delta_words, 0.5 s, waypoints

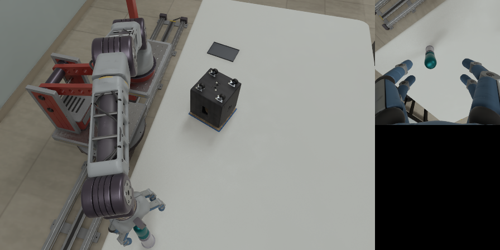R -126 747 183, 9 99 7, 70 -12 70, 99, tips 19 -58 147, 18 58 147, -18 58 146, -18 -58 147. Base. Camera 1001, 0 84 54, 100 0 0

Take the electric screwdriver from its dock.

R left 8 down 8 near 11 tipnear 5 ccw 9 tipleft 5 open 1t500500500i500500500m500500500r500500500 B500500500
